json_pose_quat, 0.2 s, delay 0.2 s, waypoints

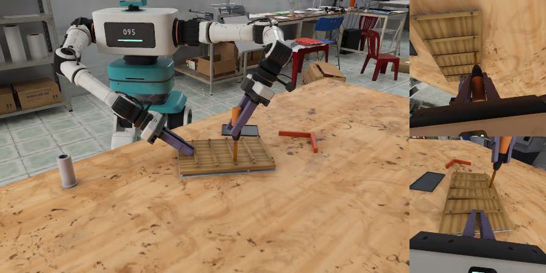R 465 289 40, -4 81 -58, 100 5 0, 12. L 503 436 147, 16 -46 -87, 95 33 0, 30. Base. Camera 1405 475 580, -88 -13 -45, -14 99 0
{"right": {"position": [0.465, 0.289, 0.040], "rotation": [0.332, -0.611, -0.645, -0.317], "gripper": 0.012}, "left": {"position": [0.503, 0.436, 0.147], "rotation": [0.207, 0.561, 0.788, -0.146], "gripper": 0.030}, "base": [0.000, 0.000, 0.000]}

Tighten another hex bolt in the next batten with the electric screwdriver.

{"right": {"position": [0.464, 0.288, 0.026], "rotation": [0.322, -0.614, -0.651, -0.308], "gripper": 0.011}, "left": {"position": [0.505, 0.436, 0.146], "rotation": [0.211, 0.554, 0.792, -0.148], "gripper": 0.000}}
